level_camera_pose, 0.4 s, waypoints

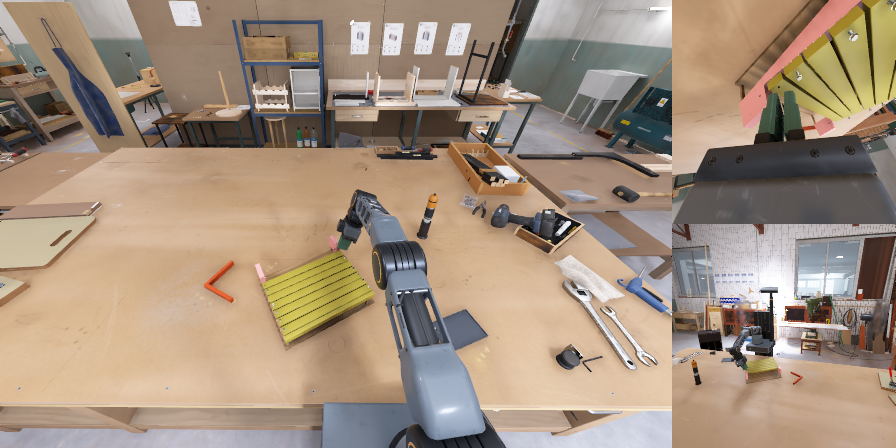R 27 642 639, -34 93 -15, -1 -16 -99, 6. Base. Camera 1507, 0 65 76, 100 0 0
R507660410466593485499484401006 B500500500

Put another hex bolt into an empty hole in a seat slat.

R508661409465593485498484401000
